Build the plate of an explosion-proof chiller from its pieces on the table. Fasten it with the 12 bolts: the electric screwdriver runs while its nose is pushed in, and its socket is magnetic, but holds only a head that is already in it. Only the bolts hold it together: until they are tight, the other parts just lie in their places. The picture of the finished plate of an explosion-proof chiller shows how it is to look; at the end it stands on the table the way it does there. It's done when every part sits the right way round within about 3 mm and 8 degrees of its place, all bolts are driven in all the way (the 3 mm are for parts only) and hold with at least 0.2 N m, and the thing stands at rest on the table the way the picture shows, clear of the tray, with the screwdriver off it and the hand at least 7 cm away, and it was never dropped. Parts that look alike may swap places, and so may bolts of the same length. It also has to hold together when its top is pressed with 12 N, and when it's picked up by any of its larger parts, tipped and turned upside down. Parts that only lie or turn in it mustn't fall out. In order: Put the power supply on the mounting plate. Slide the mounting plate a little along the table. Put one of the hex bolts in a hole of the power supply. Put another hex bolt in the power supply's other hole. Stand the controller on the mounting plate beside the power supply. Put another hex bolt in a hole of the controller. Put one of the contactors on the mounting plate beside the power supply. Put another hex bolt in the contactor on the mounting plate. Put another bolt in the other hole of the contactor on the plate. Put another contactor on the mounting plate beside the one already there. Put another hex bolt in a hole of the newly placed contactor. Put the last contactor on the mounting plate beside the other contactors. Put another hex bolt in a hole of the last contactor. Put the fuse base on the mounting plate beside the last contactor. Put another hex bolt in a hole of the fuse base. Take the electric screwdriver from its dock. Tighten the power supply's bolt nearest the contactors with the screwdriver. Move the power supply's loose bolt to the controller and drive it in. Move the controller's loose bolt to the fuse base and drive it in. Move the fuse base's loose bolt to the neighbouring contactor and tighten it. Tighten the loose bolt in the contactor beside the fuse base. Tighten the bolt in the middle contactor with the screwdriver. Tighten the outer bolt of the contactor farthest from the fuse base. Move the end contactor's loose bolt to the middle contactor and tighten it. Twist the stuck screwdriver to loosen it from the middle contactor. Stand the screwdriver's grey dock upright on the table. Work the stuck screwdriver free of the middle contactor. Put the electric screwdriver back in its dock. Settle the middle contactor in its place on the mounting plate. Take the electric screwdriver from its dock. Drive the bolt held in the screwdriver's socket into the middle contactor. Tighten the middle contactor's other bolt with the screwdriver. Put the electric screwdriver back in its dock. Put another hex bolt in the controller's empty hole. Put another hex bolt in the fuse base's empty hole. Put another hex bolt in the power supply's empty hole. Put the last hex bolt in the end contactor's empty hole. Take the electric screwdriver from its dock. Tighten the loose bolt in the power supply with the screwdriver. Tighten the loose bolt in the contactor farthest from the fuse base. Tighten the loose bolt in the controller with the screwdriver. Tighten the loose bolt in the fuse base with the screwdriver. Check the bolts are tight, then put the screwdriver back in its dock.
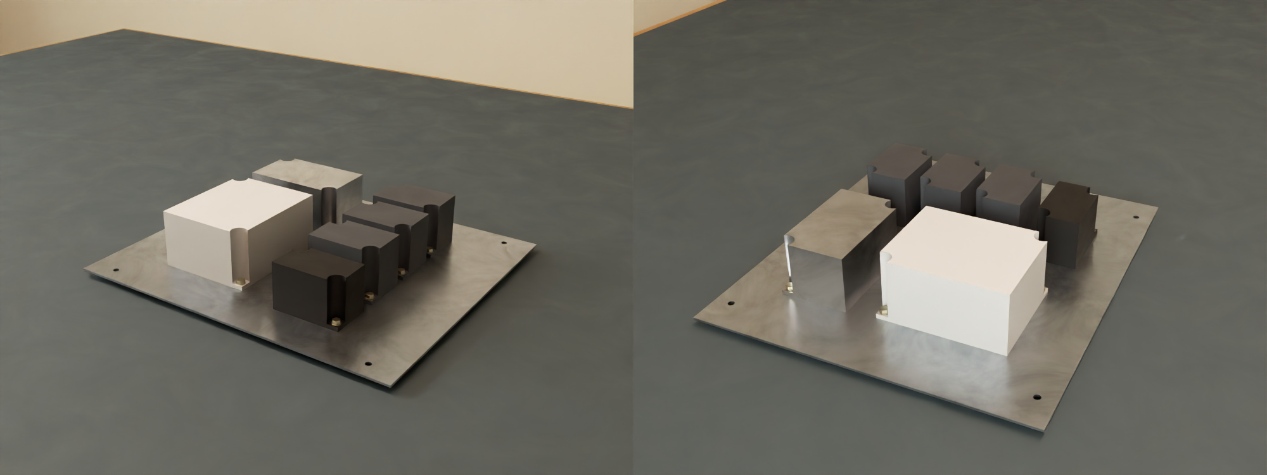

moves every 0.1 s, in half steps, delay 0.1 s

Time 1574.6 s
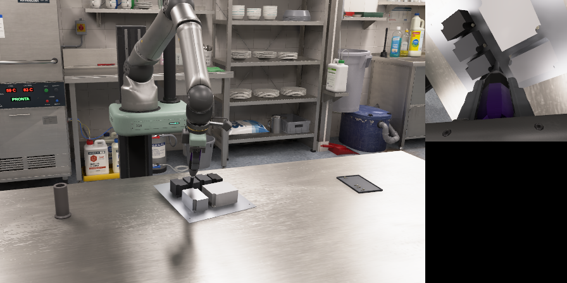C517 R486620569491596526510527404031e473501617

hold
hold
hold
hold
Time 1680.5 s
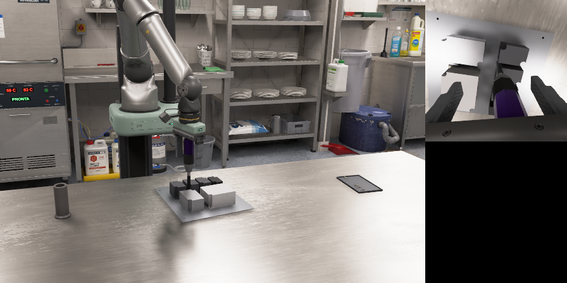C517 R481618579499600503434497575090e433492610

R496498514
R496498511
R498500507
R500500506
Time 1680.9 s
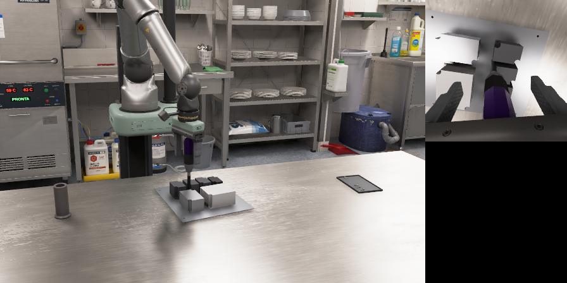C517 R481617582499600503434497575090e433491612

hold
hold
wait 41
R500500500500500500464
R500502500500502500500
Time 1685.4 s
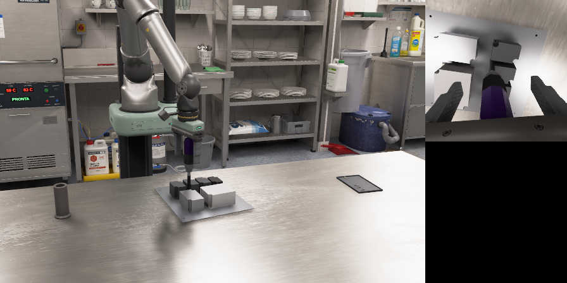C517 R480617583499600503434497575090e433490612

R501502502498504501500
R501502502498510501500
R501504502497514500500
R501506502497516500500e506500500
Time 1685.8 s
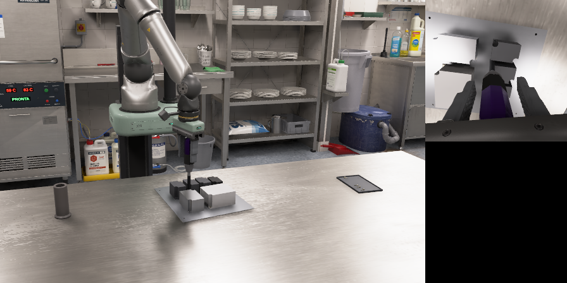C517 R481618583499600502439498579054e435490613

R503506500497518500500
R503506500497520500500
R503504500496518501500
R501504502497514500500
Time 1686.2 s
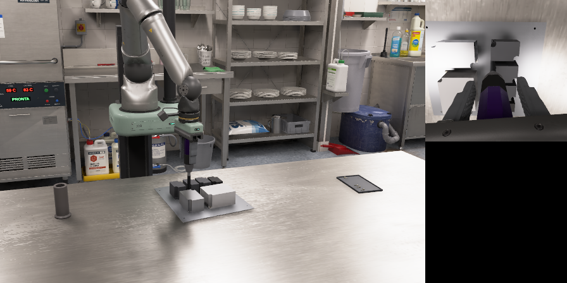C517 R482619583499600500449499586054e436490613

R500506500498510501500
R500504500
hold
hold
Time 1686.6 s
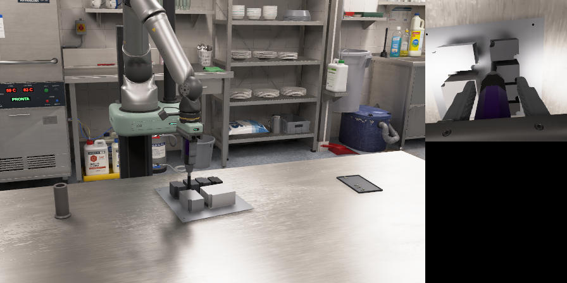C517 R482619584499600498456501590054e439489614

hold
hold
hold
hold
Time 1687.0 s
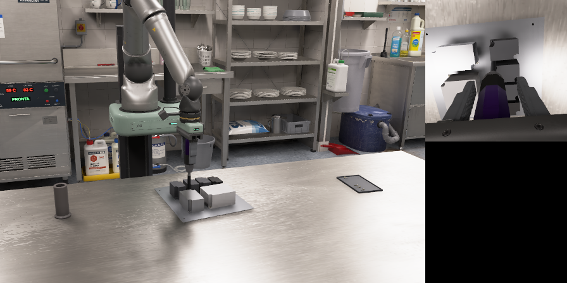C517 R482619584499600498456501590054e439489614

hold
hold
hold
hold
